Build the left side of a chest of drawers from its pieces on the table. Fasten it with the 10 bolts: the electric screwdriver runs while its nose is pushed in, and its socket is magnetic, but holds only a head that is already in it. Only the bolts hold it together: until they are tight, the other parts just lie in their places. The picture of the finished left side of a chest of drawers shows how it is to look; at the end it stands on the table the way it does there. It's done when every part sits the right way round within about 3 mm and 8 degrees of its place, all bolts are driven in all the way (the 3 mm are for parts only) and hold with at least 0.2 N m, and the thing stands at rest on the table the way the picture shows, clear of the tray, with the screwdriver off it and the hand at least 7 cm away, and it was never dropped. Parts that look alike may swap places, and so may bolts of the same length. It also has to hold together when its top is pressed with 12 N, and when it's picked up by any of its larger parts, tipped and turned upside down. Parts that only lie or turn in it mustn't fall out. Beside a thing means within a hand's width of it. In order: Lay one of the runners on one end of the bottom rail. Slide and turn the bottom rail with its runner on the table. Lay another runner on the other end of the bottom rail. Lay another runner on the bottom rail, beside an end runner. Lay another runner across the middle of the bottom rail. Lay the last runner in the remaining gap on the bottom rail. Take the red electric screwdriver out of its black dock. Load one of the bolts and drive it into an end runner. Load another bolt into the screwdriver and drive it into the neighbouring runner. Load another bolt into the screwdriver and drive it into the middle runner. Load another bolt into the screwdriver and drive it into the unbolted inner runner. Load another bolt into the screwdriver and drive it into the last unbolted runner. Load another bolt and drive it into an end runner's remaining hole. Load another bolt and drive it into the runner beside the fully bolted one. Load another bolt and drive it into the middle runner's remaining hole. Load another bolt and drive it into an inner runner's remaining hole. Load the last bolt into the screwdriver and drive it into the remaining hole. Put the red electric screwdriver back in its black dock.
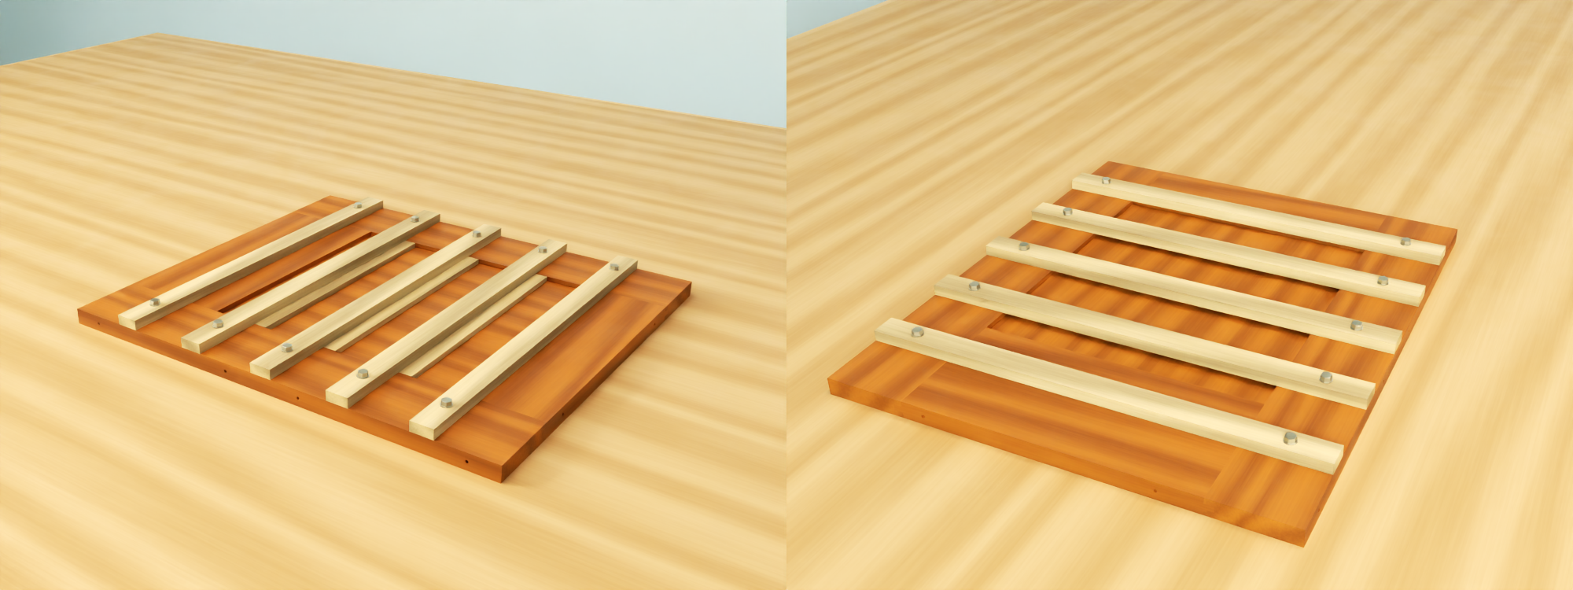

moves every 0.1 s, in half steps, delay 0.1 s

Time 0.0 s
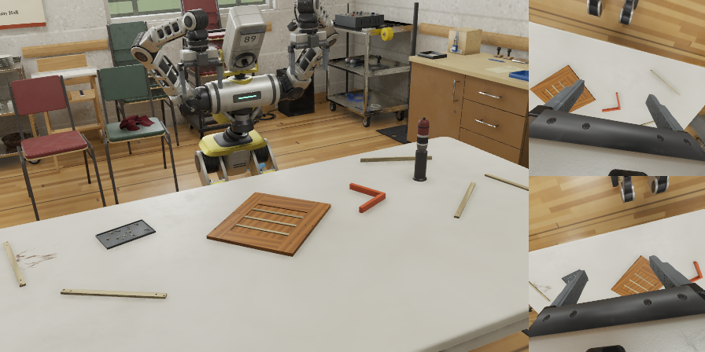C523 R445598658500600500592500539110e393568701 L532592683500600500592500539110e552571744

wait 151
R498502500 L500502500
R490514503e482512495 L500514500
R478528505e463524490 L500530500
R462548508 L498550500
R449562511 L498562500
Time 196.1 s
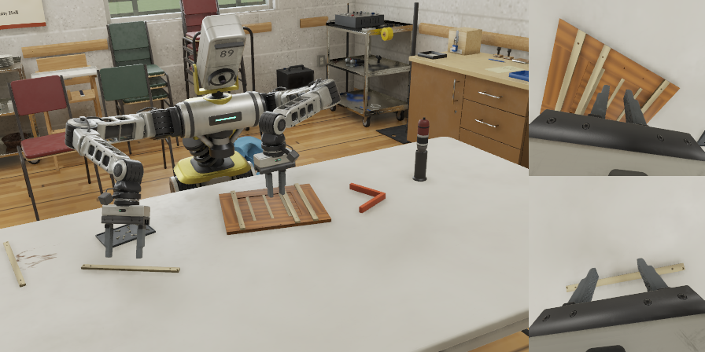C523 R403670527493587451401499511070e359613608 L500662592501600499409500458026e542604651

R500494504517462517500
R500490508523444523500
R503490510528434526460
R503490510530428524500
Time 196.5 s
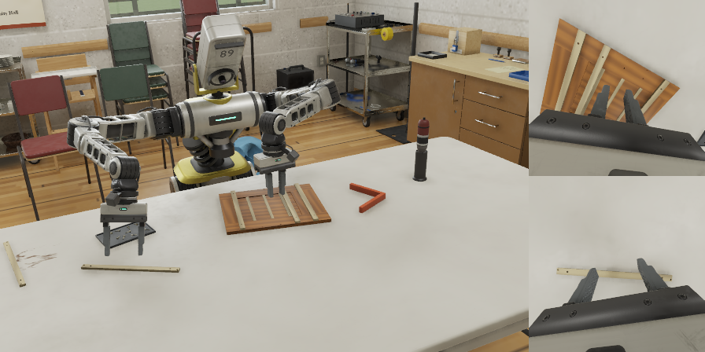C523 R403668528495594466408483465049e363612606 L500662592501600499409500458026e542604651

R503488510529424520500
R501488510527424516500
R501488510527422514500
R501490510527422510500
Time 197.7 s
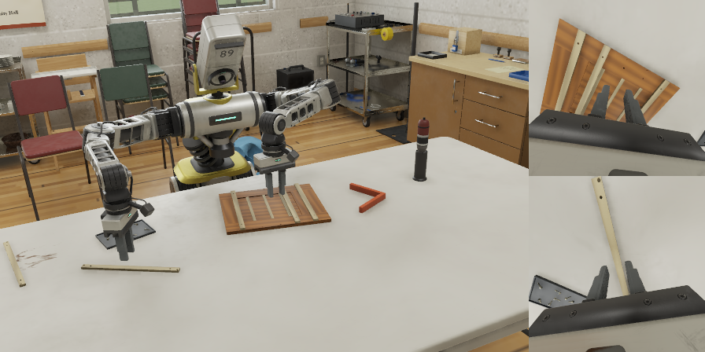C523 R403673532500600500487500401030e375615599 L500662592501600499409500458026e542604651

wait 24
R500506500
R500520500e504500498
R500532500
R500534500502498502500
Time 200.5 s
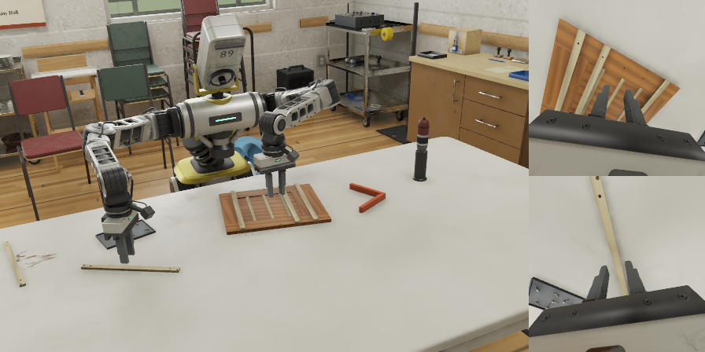C523 R403677532500600500487500401030e375616599 L500662592501600499409500458026e542604651

R498534502
R500528500500500500500
R500520500
R500510500
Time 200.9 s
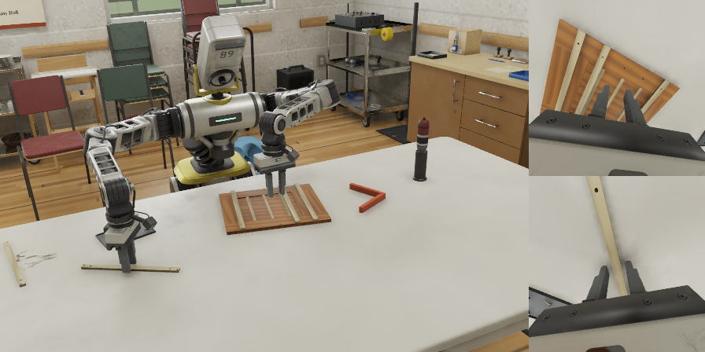C523 R403683533500600501487501401030e375619598 L500662592501600499409500458026e542604651

hold
R500500498500500500470
hold
hold
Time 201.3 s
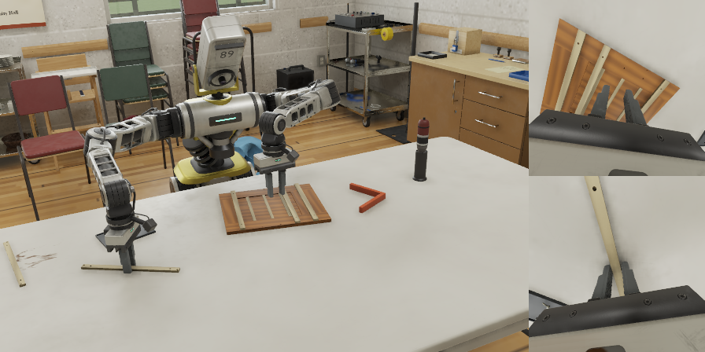C523 R403683532500600501487501401014e376619598 L500662592501600499409500458026e542604651

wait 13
R500498502
R502482502502500496500
R504460504504502492500
R517442519507506486500
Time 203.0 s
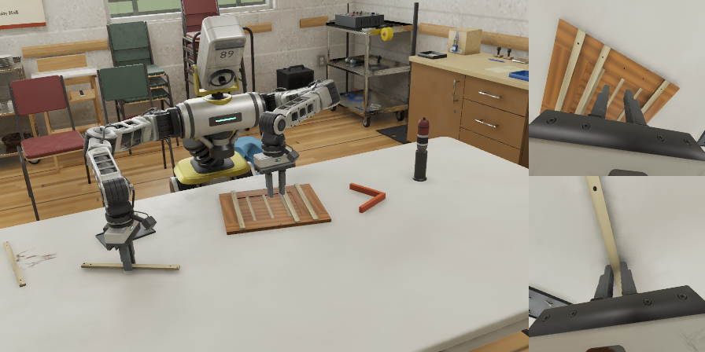C523 R404679533503600502487502401014e375617598 L500662592501600499409500458026e542604651

R532434536511510477500 L500498500500500502506
R547434551514510471500 L496492502496504508500
R554438563516512467500 L492484502491508519500
R558440569518512467500 L486472505486512531500
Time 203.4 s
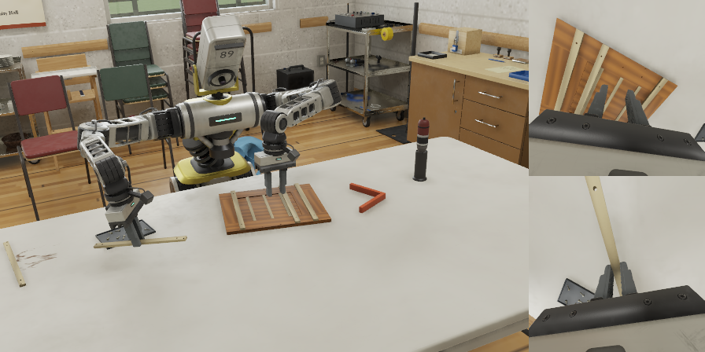C523 R413665543523597510480515403014e368614602 L499661592494600496408493461032e545605653

R560438571520512465500 L482462507480516541500
R562438570522512465500 L482456507475518548500
R560440571522512465500e469498522 L480452507473518548500
R562444572524510465500 L480450507471518548500
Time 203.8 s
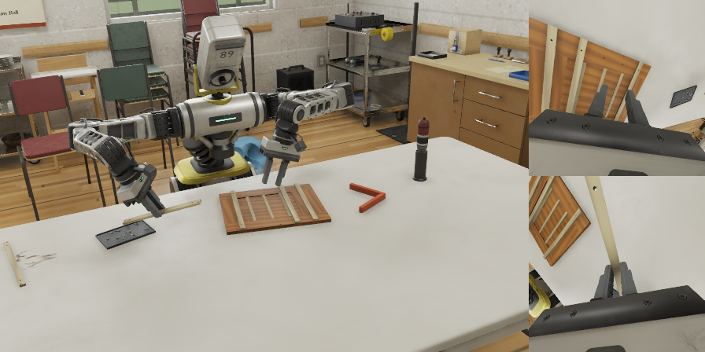C523 R426651559548585521478534409014e360614607 L495651594460590482413457477032e559610662

R565448574526510462500 L483448509469518548500
R567454576528510460500 L483448509467516548500
R565458578530512460500 L483448509465514546500e537548542
R567464578532510460500 L485446509465512546500
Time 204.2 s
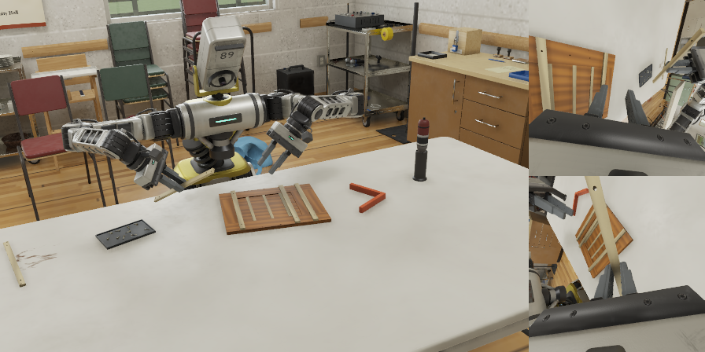C523 R440641576571563531484557419014e353617612 L491640596429564469432426502032e568621672

R567468578534508458500 L485444509465510546500
R567472578536508458500 L487446509463510544500
R565470578534508460500 L487444509461508544500
R561470579534506460500 L478446505462506542500
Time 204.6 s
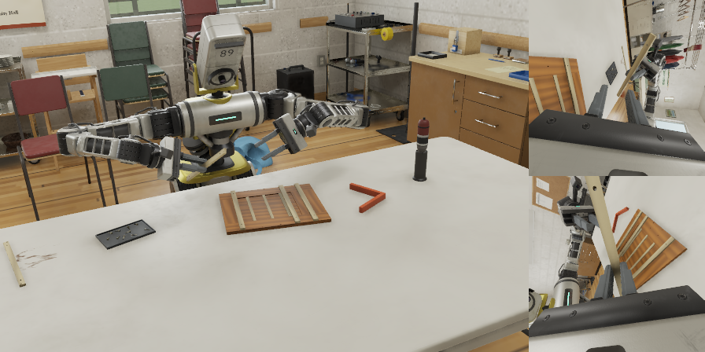C523 R455634593587530538501577437014e349622615 L488627598411526462461413530032e571635679

R556472573532504462500 L468452500466504538500
R543480556526502470500 L453466491478502527500
R530486538519502479500 L445484483491500515500
R517494519 L451496483
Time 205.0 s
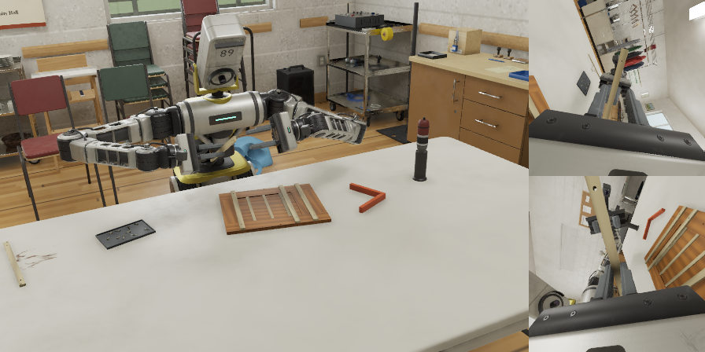C523 R464629606592502540518586453014e348626615 L479620596408501461480414546032e567644674

R506500506504500496500 L465500486
L482500493
R500500500500500500500
R500500500 L500500500
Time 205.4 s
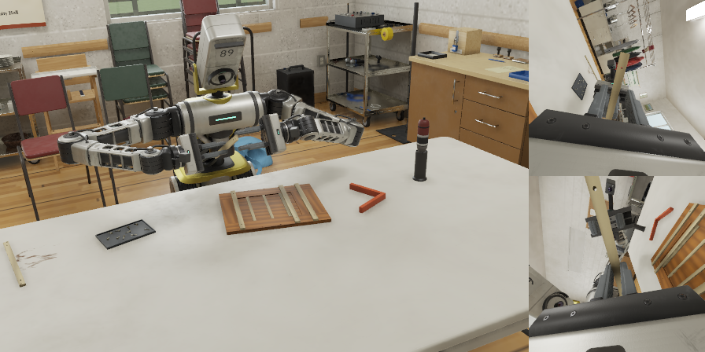C523 R465629607592500540520587454014e349627615 L474620594408500461480413546032e565643671

hold
hold
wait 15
L498500500
L490500495498500500500
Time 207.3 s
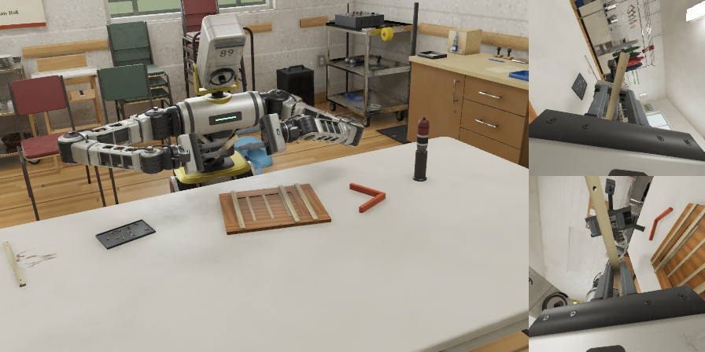C523 R465629607592500540520587454014e349627615 L474620594408500461480413546032e565643671

L481500491
L479500489
L481500491
hold
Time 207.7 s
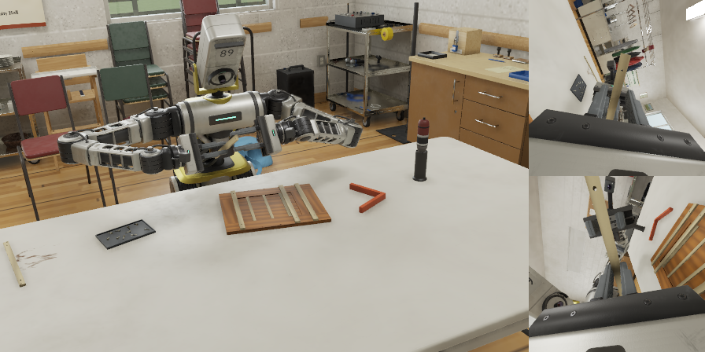C523 R465629607592500540520587454014e349627615 L470620592408500461480414547032e563643667

hold
hold
L500500500500502500468
hold
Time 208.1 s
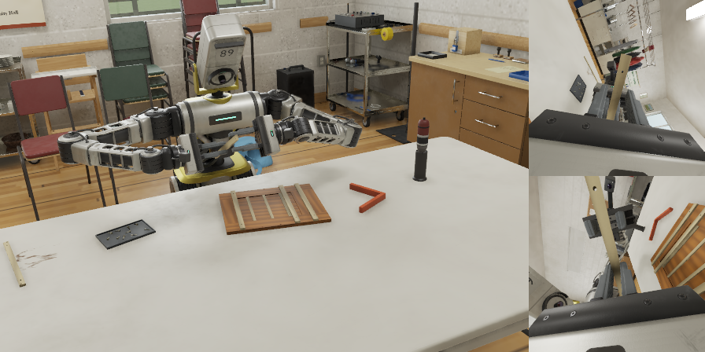C523 R465629607592500540520587454014e349627615 L470620592408500461480414547018e563643667

L500500500500500500500
hold
hold
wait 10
R500500500500500500519
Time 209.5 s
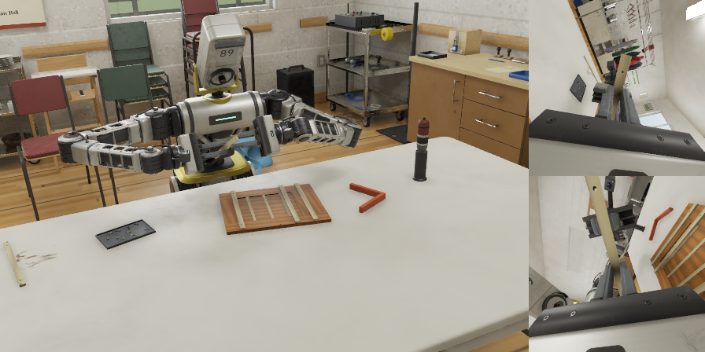C523 R465629607592500540520587454014e349627615 L470620592408500461480414546014e563643667

hold
hold
hold
hold
R486500495 L512502505502500498500
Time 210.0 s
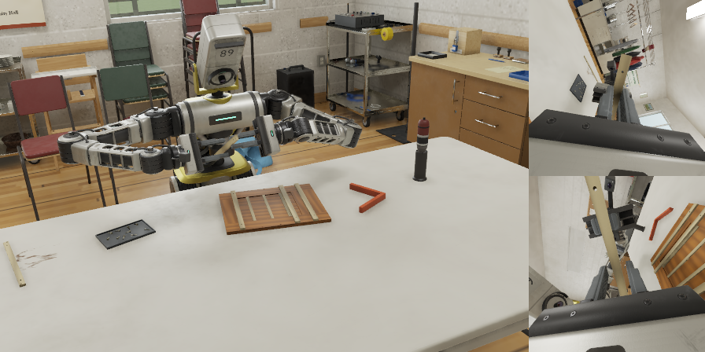C523 R465629607592500540520587454033e349627615 L470620592408500461480414547013e563643667

R463500486 L531506512506500494500
R439508478498500506500 L535522510515500477500
R422518469497500512500 L528542500528500458500
R412534467495500522500 L526552494535498448500
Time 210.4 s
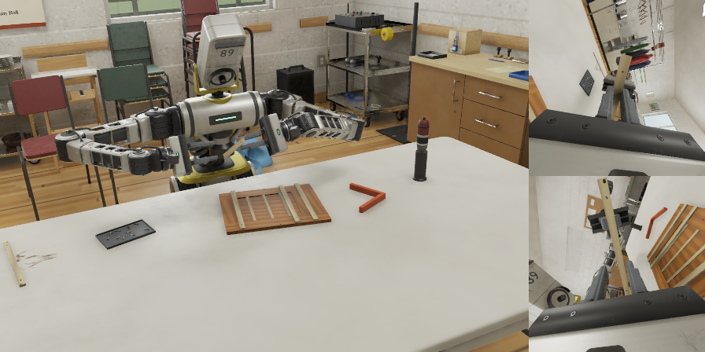C523 R453631602592505539516587453033e343627622 L476625594410520462465414537013e567634670

R410546469494500530500 L528554494537494444500
R408552469494500534500 L530556496535494442500
R406556468494502536500 L532558498535494442500
R406556468492502537500 L534562500535492442500
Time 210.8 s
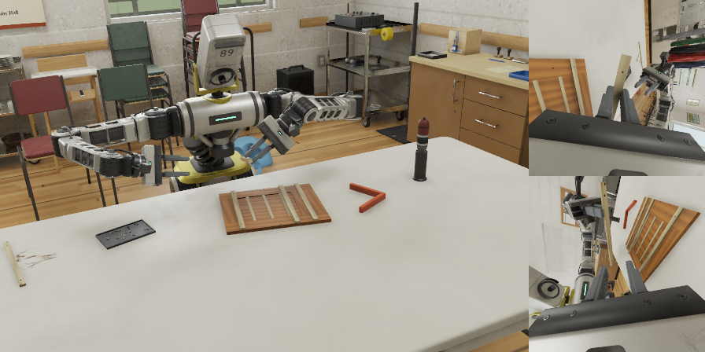C523 R430643594587532537491585448033e338626630 L484639593434569472426433509013e563616666

R404552468492502537500 L538566500532490440500
R404548464492502537500 L542576501530488440500e450446467
R402544462492502537500 L544584503530488440500
R400536462492504537500 L546588503529488442500
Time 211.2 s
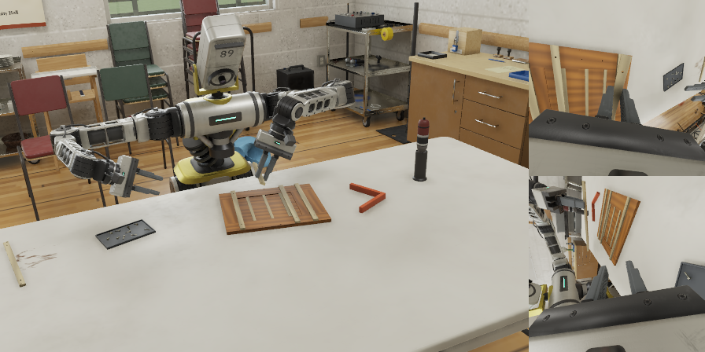C523 R411652587578553533471578445033e336627633 L492654593468594486406467492013e553605659

R398530462492504535503 L546590503527488442500
R397526460492504535500 L534586504519492457500
R397522458492504535494 L516576501509496477500
R397516460492504533500 L506560500504498492500
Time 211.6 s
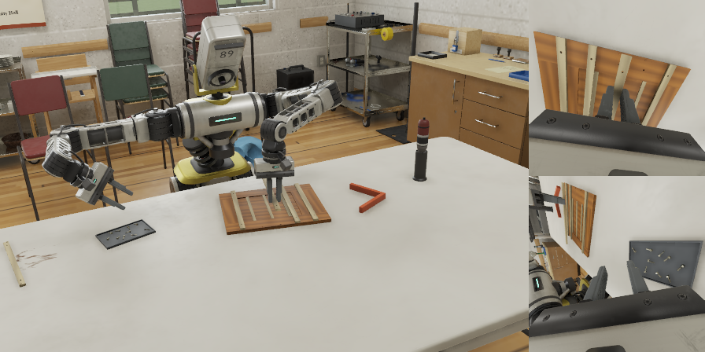C523 R388658578563573527450565442030e336627633 L499672594499600499401499483013e543606651

R396512462490504533500 L500544500
R396510462490506533500 L500524500
R396510462490506533500
R393510460490506533500 L500500500
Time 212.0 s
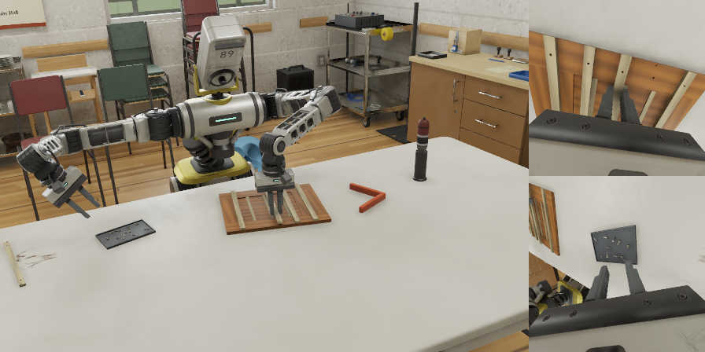C523 R365660570545587519434547441030e337626631 L500678594500600500401500483013e543609650

R393510456490504533500e515486475
R395508456490506531500
R395508456488506531500
R393510458488506533500
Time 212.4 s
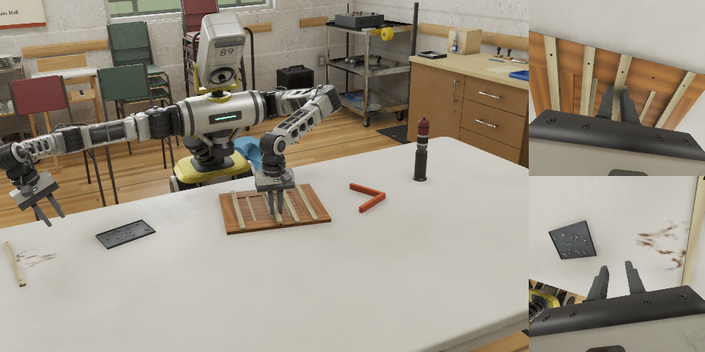C523 R342662562525596511423527442030e341624625 L500678594500600500401500483013e543609649

R393508458488506533500e524484468
R399516460488506531500 Le498500502
R410530461488504527500e532492464
R438542472491502521500 Le500504502
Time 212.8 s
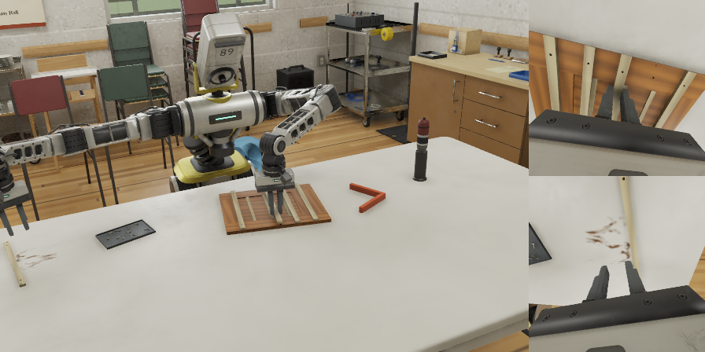C523 R320667554505600503417506445030e347623617 L500679594500600500401500483013e543608649

R473540486e506504494
R492532494
R500510496
hold
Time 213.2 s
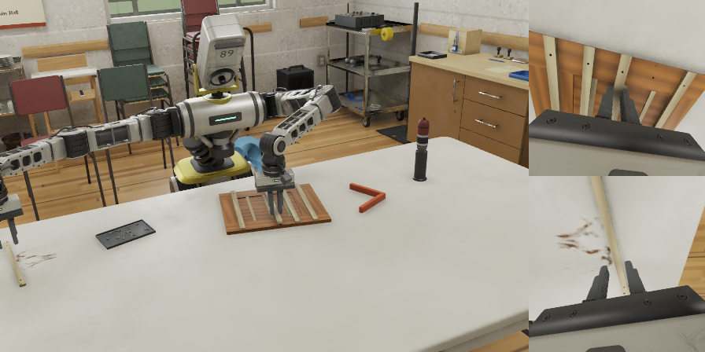C523 R316673552500600500417501445030e348623616 L499678594500600500401500483013e543608650

hold
R500500498
hold
hold
hold
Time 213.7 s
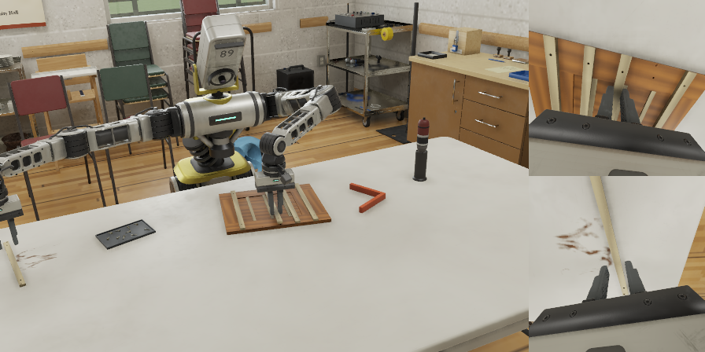C523 R317673552500600500417500445030e348623616 L499678594500600500401500483013e543608650

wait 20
L498502502
L498506502
L500506500
L500506500
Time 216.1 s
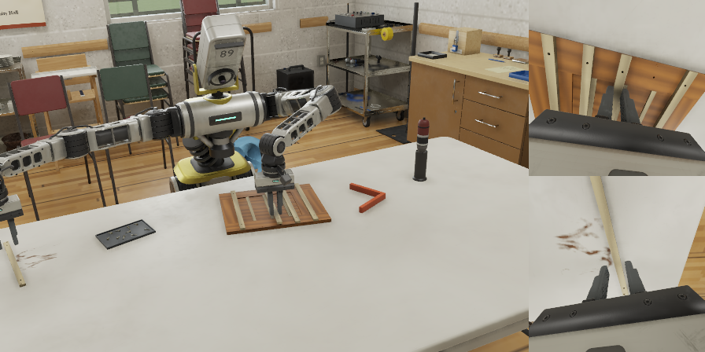C523 R317673552500600500417500445030e348623616 L499679594500600500401500483013e543609649

hold
L500504500
hold
hold
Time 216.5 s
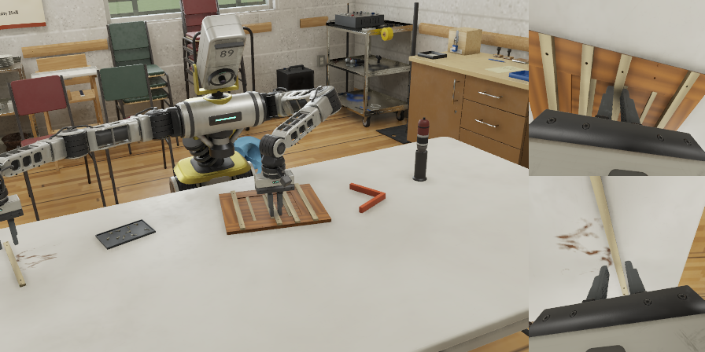C523 R317673552500600500417500445030e348623616 L499680594500600500401500483013e543609649

hold
L500500500498502500500
hold
L500500498500500498500
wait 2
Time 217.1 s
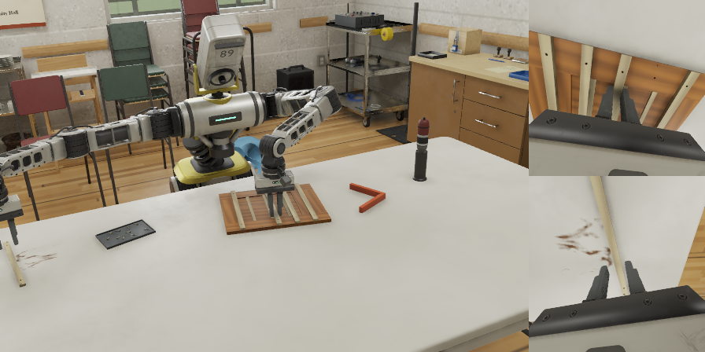C523 R317673552500600500417500445030e348623616 L499680594501600500401501483013e542609649

hold
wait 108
L500500500500500500515
L500500500500500500513
hold
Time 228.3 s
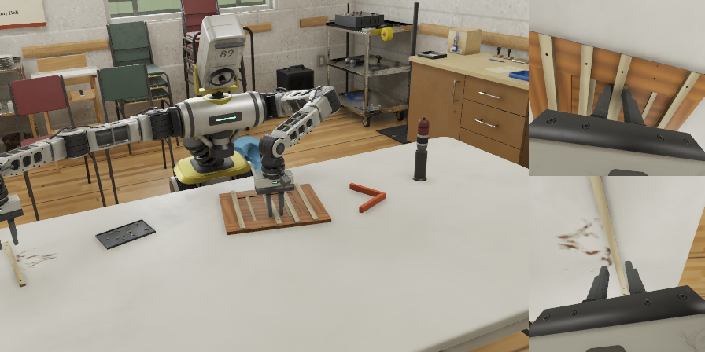C523 R317673552500600500417500445030e348623616 L499680594501600500401501483026e542609649

hold
R500504500 L500496500
R500516500 L500478500
R500528500 L500456500
R500534500 L500434500
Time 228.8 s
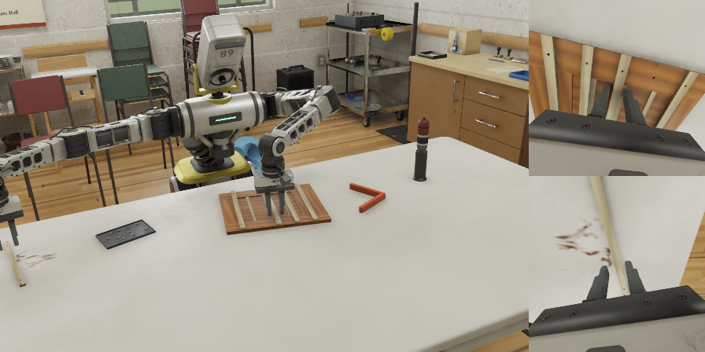C523 R317675552500600500417500445030e348625617 L499677594501600500401501483026e542607650

R502534500 L500424500
R500528500 L500434500
R500520500 L500454500
R500512498 L498478500
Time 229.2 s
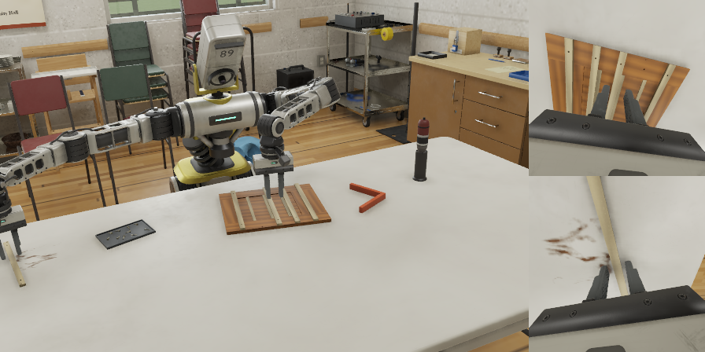C523 R317682552500600500417500445030e347627617 L499662594501600500401501483026e542601652

hold
hold
R500500500500500500470
hold
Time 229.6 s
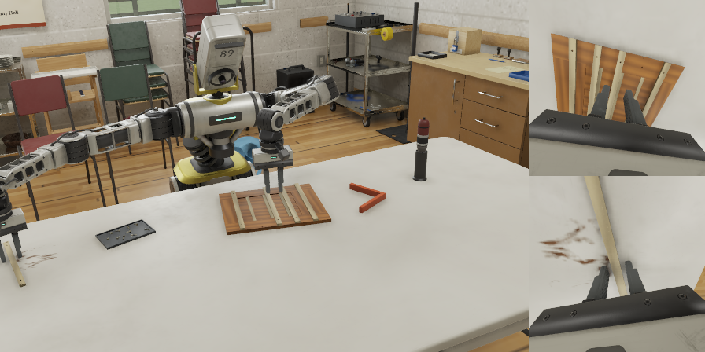C523 R317683551500600500417500445030e348627616 L499660594501600500401501483026e541601652

hold
hold
hold
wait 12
R502488502
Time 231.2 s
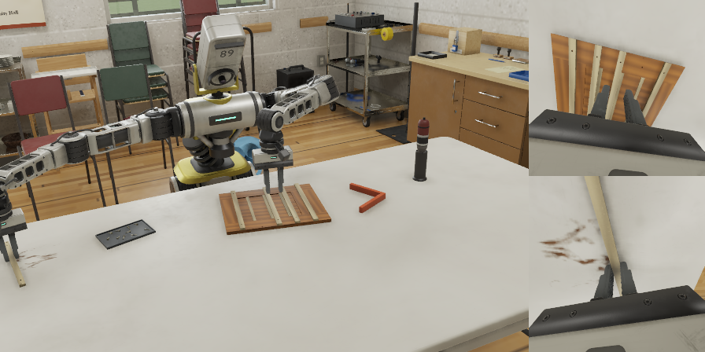C523 R317683551500600500417500445014e348627616 L499660594501600500401501483026e541601652

R504466502502498496500
R523454511505498488500
R557454523509496479500
R584462533510494473500
